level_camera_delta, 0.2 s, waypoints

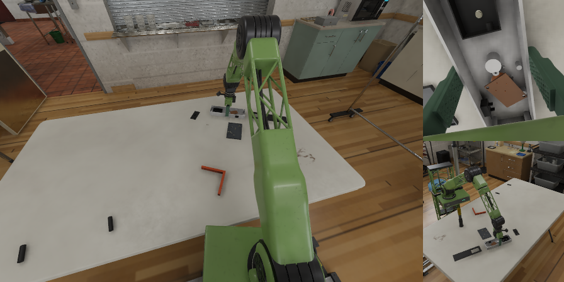R 120 726 947, -1 100 0, 18 0 98, 76. Base. Head 2 48. Camera 747, 0 74 67, 100 0 0

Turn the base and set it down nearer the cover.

R500499500500500501513 B500500500
